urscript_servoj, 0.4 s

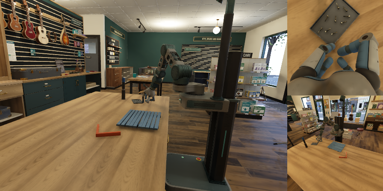R joints -40 100 44 117 -15 -6 105, 486 -232 21, 43 -23 -87, -87 -35 -34, 14, tips 0 -12 163, 21 0 124, 0 21 124, -21 0 125. Torso joints 589. Base. Camera 288 1224 398, 14 -97 -21, -99 -15 4
servoj([-0.7050, 1.7399, 0.7682, 2.0367, -0.2611, -0.1099, 1.8246])
rq_move(232)
set_thumb([0.000, -0.012, 0.163])
set_index([0.021, 0.000, 0.124])
set_middle([0.000, 0.021, 0.124])
set_ring([-0.021, 0.000, 0.125])
set_torso([0.589])
set_base([0.000, 0.000, 0.0000])

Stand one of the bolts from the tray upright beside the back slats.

servoj([-0.7074, 1.8038, 0.7026, 2.1428, -0.2499, -0.0614, 1.7536])
rq_move(253)
set_thumb([0.000, 0.003, 0.156])
set_index([0.020, 0.000, 0.124])
set_ring([-0.020, 0.000, 0.125])
set_torso([0.583])
set_base([0.000, 0.000, 0.0011])
